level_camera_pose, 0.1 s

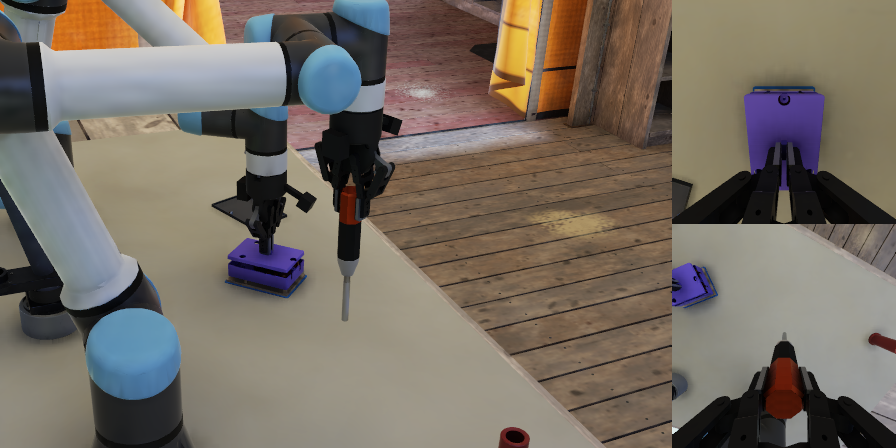R 46 559 1179, 0 100 1, 76 0 -66, 32. L -99 792 1476, 1 100 0, -38 0 -93, 4. Camera 876, 2 45 89, 100 -4 0
R512640545500600501576500434032 L475698619501600500462500407004

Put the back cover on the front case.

R512639545500600501576500434023 L475699619501600500462500407000
